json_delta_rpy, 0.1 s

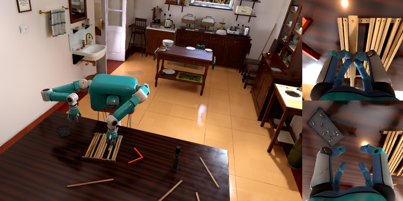R 353 -270 929, 0 1 -100, 71 70 0, 50, tips 0 -31 123, 32 0 123, 0 32 123, -32 0 123. L 541 78 879, 0 -2 -100, 69 -73 1, 8, tips 0 11 119, 11 0 119, 0 -10 119, -10 0 119. Base. Camera 1917 357 2069, -87 0 -49, -5 100 8

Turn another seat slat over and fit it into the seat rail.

{"right": {"grip": 0.40}, "left": {"grip": 0.00}}
